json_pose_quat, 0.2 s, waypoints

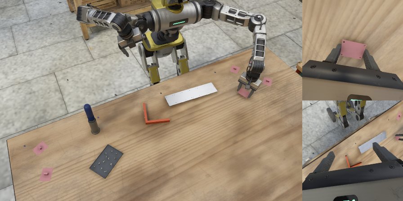R 269 -300 1059, -7 39 -92, 20 91 37, 110. L 527 261 778, 0 0 -100, -89 -46 0, 62. Base. Camera 1164 -569 1876, -56 21 -80, 35 94 0
{"right": {"position": [0.269, -0.300, 1.059], "rotation": [0.053, -0.094, -0.975, -0.193], "gripper": 0.110}, "left": {"position": [0.527, 0.261, 0.778], "rotation": [0.001, 0.853, -0.522, 0.001], "gripper": 0.062}, "base": [0.000, 0.000, 0.000]}

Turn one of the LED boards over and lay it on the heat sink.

{"right": {"position": [0.272, -0.295, 1.050], "rotation": [0.080, -0.123, -0.952, -0.269]}, "left": {"gripper": 0.056}}
